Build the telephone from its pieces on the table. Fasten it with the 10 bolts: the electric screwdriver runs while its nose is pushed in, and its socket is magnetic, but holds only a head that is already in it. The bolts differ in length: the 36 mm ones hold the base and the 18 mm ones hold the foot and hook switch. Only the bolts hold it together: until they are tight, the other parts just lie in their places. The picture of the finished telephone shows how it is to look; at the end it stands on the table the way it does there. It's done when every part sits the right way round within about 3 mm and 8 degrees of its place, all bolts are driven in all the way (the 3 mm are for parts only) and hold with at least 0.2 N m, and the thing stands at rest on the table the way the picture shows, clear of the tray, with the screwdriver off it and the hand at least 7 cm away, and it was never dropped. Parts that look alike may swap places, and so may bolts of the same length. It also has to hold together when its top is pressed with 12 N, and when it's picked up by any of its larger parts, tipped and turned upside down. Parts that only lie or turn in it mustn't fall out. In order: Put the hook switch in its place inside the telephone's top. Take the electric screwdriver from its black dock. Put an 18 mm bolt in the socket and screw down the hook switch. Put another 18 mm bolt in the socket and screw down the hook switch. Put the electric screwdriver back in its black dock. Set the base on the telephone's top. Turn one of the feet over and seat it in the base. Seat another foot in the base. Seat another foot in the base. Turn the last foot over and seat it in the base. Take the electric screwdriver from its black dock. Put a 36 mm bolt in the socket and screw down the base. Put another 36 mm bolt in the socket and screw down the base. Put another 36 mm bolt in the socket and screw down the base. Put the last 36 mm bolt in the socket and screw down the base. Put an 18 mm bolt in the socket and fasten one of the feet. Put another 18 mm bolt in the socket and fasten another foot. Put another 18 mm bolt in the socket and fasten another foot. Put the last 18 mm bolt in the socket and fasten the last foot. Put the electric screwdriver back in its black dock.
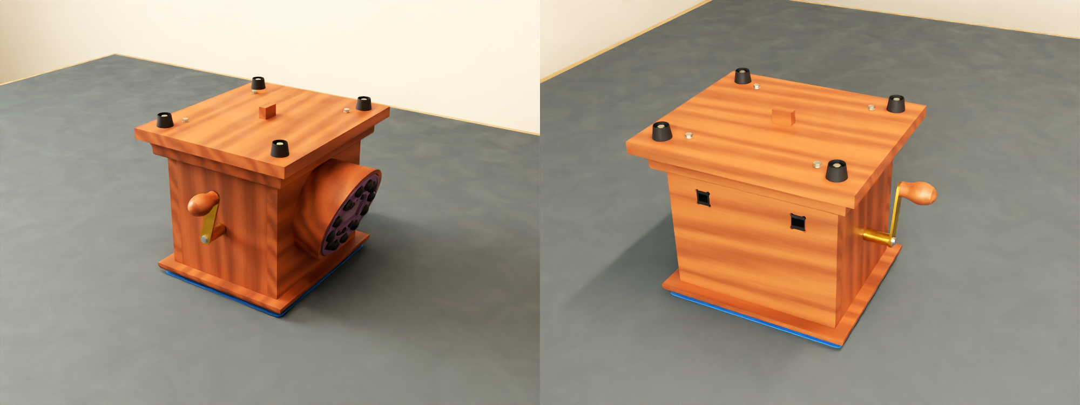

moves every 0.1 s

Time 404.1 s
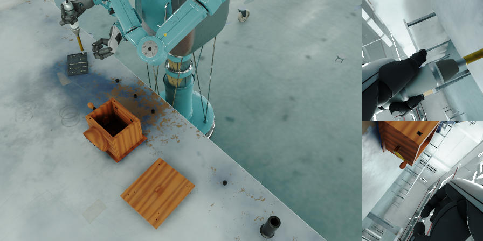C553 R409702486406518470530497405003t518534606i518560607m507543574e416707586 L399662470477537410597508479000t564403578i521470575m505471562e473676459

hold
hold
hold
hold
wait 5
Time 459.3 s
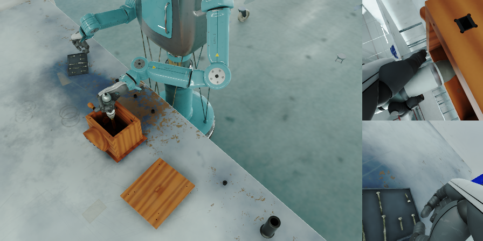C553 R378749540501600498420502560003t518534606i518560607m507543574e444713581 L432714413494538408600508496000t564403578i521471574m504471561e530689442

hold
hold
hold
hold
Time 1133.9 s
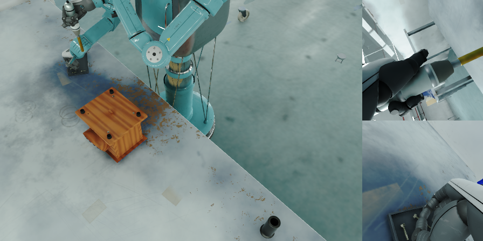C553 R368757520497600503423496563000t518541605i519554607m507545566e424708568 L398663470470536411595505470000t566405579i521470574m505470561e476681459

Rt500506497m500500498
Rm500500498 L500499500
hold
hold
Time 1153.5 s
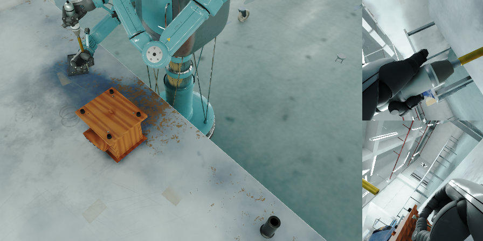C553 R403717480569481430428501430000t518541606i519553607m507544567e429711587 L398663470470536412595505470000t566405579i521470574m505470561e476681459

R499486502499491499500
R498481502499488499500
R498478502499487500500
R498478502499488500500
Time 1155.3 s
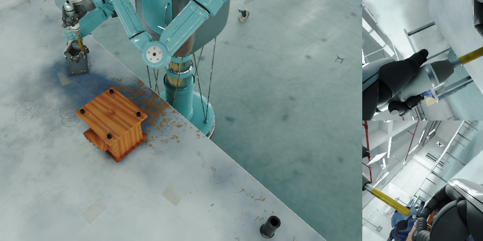C553 R403703482583480448447500415000t518541606i519553607m507544567e415707587 L398663470470536412595505470000t566405579i521470574m505470561e476681459

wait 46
R500499499500499499500
R501499499499498499500
R501498498499497500500
R501497498499497500500
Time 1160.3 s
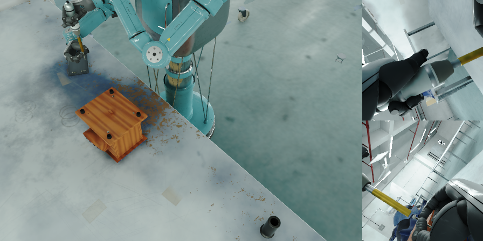C553 R403702482584478450449500414000t518541606i519553607m507544567e415706585 L398663470470536411595505470000t566405579i521470574m505470561e476681459

R501497498500497500500
R501497499500498500500
R500497499500498500500
R500498499500497500500
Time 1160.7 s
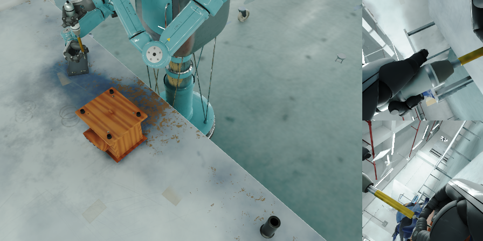C553 R403701481586478453452500412000t518541606i519553607m507544567e413706584 L398663470470536412595505470000t566405579i521470574m505470561e476681459

R500499499500496500500
R500499500500495500500
R501499500500496500500i500499500
R501500500500497500500
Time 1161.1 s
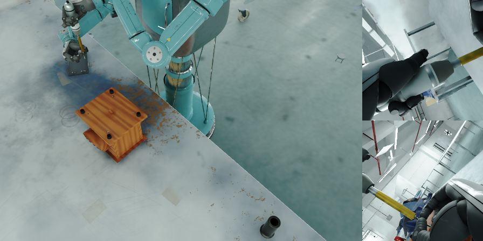C553 R404700481588478458457500410000t518541606i519553607m507544567e411705582 L398663470470536411595505470000t566405579i521470574m505470561e476681459

R500500501500499500500
R500499501500501500500
R500499501500504500500t500502499
R499500501500506500500e504502509
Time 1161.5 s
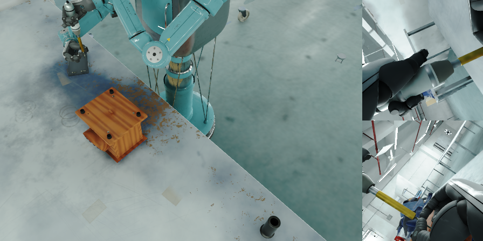C553 R404700481588478457456500410000t518541606i519553608m507544567e411705583 L398663470470536412595505470000t566405579i521470574m505470561e476681459

R499500501500507500500
R499500501500507500500
R500500500500506500500i500498499
R500500499500505500500
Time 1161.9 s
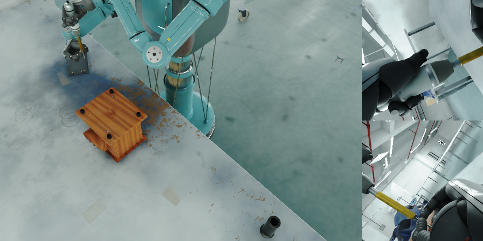C553 R403700481583478449448500415000t518541606i519554608m507544567e414706586 L398663470470536412595505470000t566405579i521470574m505470561e476681459

R501500499500504500500
R501500499
R502499499500499500500
R501499500500497500500
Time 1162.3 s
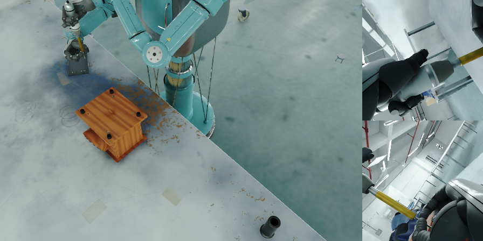C553 R403700481582478447446500416000t518541606i519553608m507544567e415707587 L398663470470536411595505470000t566405579i521470574m505470561e476681459

R501500501500495500500t501502499
R501500501500494500500
R500499501500493500500
R499499501500493500500
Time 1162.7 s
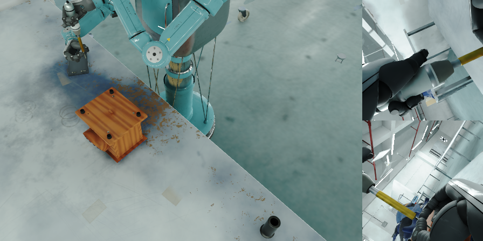C553 R404700481586478454453500412000t518541606i519553608m507544567e412706585 L399663470470536412595505470000t566405579i521470574m505470561e476681459

R498499500500494500500
R498500500500496500500
R499500500
R500500499
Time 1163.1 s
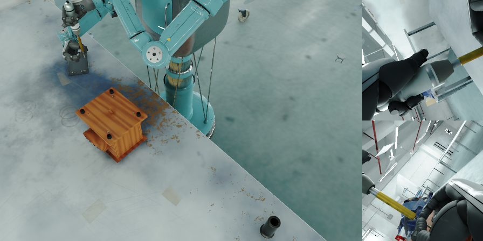C553 R403700482589478459458500409000t518541606i519553608m507544567e410704582 L398663470470536412595505470000t566405579i521470574m505470561e476681459

R500499499500502500500
R500499499500503500500
R501500500500504500500
R501501501500504500500
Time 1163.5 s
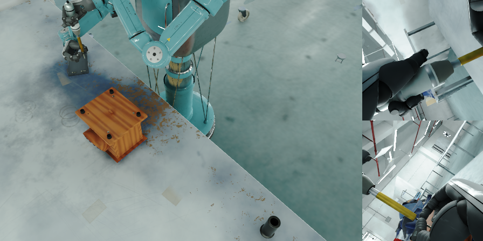C553 R403700481587478456455500411000t518541606i519553608m507544567e411705583 L398663470470536412595505470000t566405579i521470574m505470561e476681459

R500502501500504500500
R500503500
R500505500
R500508500t500502499
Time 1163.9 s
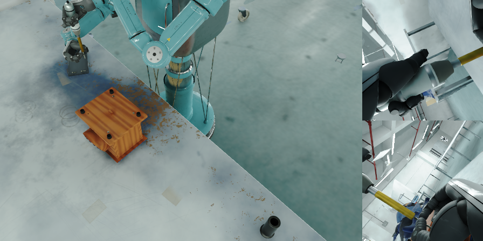C553 R403701481585478453452500412000t518541606i519553608m507544567e413706584 L398663470470536411595505470000t566405579i521470574m505470561e476681459

R500508500
R500509500
R501509500
R501509500
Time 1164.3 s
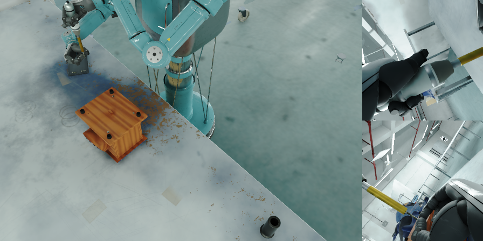C553 R403705481585478453452500412000t518541606i519554608m507544567e414706583 L398663470470536411595505470000t566405579i521470574m505470561e476681459

R500509500
R500508500
R500506500
R500503500
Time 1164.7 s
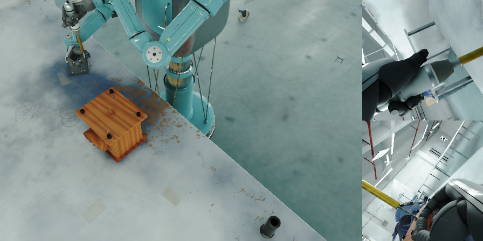C553 R403708481585478453452500412000t518541606i519553607m507544567e414706582 L398663470470536411595505470000t566405579i521470574m505470561e476681459

R500502500
hold
R500499500
hold
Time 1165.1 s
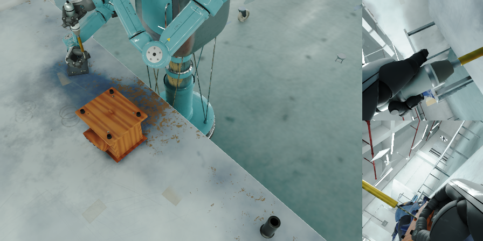C553 R403708481585478453452500412000t518541606i519553607m507544567e414706582 L398663470470536412595505470000t566405579i521470574m505470561e476681459

hold
hold
hold
hold
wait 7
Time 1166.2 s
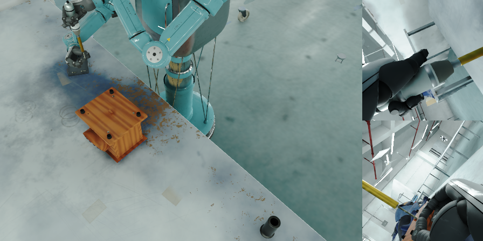C553 R403708481586478453452500412000t518541606i519553607m507544567e414706582 L398663470470536411595505470000t566405579i521470574m505470561e476681459

hold
R498502501m500499501
R493504504t500499500i500501500m500499503
R486506508t499495500i499505500m500499504
R479507513t499492501i499507501m500499504
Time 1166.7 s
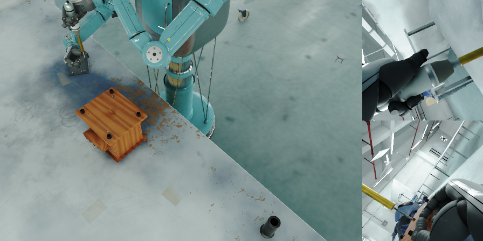C553 R400710483585478453452500412000t518540606i519554607m507543570e413706581 L398663470470536412595505470000t566405579i521470574m505470561e476681459

R479505512m500499503
R488503507m499500502
Rt500499500m499501502
hold
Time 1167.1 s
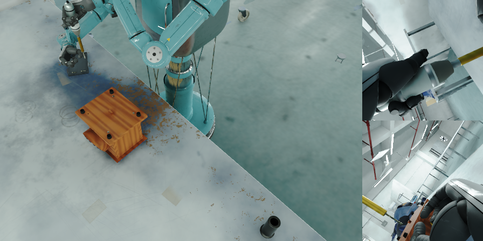C553 R395711486586478453452500412002t517534607i518560608m506543573e411705581 L398663470470536412595505470000t566405579i521470574m505470561e476681459

Rm500501501
hold
hold
hold
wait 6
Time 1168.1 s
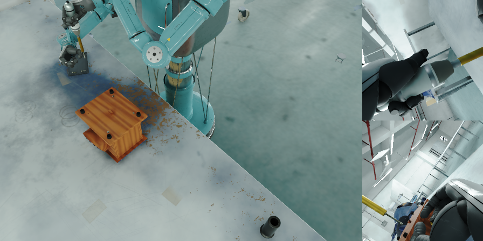C553 R395711486586478453452500412003t517534606i518560608m506543574e411705581 L398663470470536412595505470000t566405579i521470574m505470561e476681459

hold
hold
hold
hold
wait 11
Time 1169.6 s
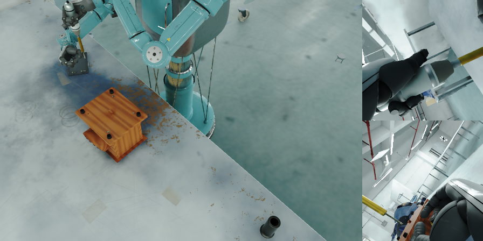C553 R395711486586478453452500412003t517534606i518560608m506543574e411705581 L398663470470536412595505470000t566405579i521470574m505470561e476681459

hold
hold
hold
hold
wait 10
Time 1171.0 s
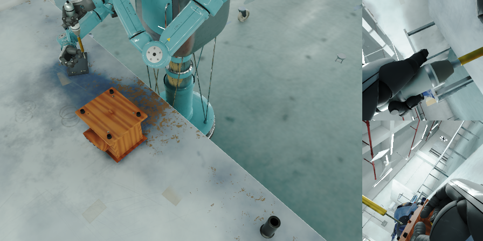C553 R395711486586478453452500412003t517534606i518560608m506543574e411705581 L398663470470536412595505470000t566405579i521470574m505470561e476681459

hold
hold
hold
hold
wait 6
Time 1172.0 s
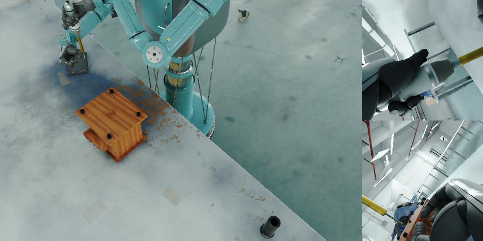C553 R395711486586478453452500412003t517534606i518560608m506543574e411705581 L398663470470536412595505470000t566405579i521470574m505470561e476681459

hold
hold
hold
hold
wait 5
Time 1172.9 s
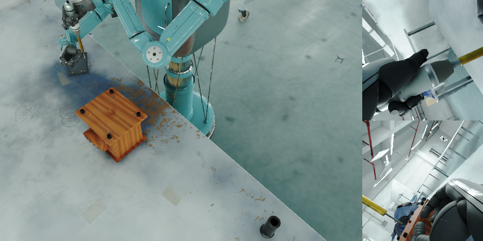C553 R395711486586478453452500412003t517534606i518560608m506543574e411705581 L398663470470536412595505470000t566405579i521470574m505470561e476681459

hold
hold
hold
hold
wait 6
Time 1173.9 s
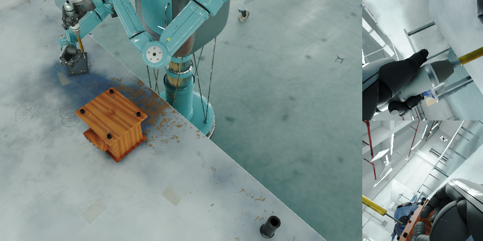C553 R395711486586478453452500412003t517534606i518560608m506543574e411705581 L398663470470536412595505470000t566405579i521470574m505470561e476681459

hold
hold
hold
hold
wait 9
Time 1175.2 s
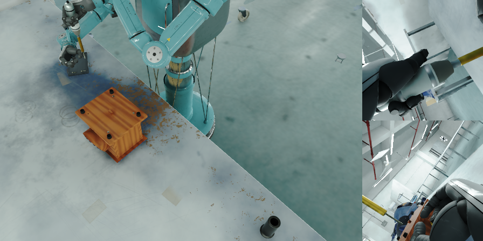C553 R395711486586478453452500412003t517534606i518560608m506543574e411705581 L398663470470536412595505470000t566405579i521470574m505470561e476681459

hold
hold
hold
hold
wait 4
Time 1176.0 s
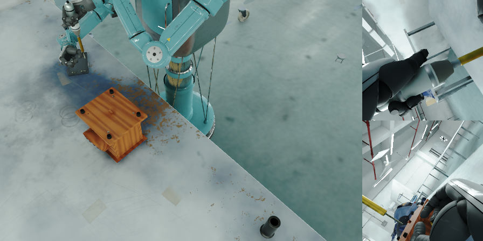C553 R395711486586478453452500412003t517534606i518560608m506543574e411705581 L398663470470536412595505470000t566405579i521470574m505470561e476681459

hold
hold
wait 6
R500500501500500501500
R500502503501499503500 L501499498
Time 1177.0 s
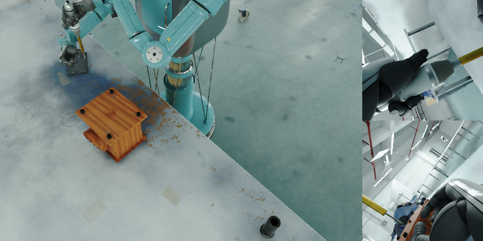C553 R395711486586479453452500412003t517534606i518560608m506543574e411705581 L398663470470536412595505470000t566405579i521470574m505470561e476681459

R499504505502498505500 L501500495
R499506508504496508500 L501500492
R499508512506494511500 L502500489
R498509514507492513500 L503500486
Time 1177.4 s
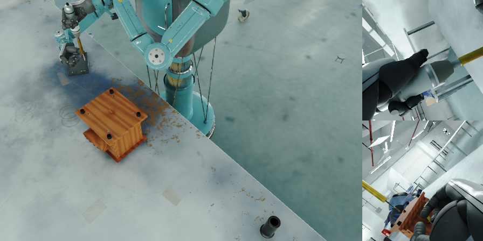C553 R395715490591493458458500409003t517534606i518560608m506543574e407703583 L399663466470536411595505470000t566405579i521470574m505470561e478681457

R497510515507492515500 L504501483
R496511516507492515500 L504501480
R497511517507492515500 L504502477
R496510517506492515500 L504502476
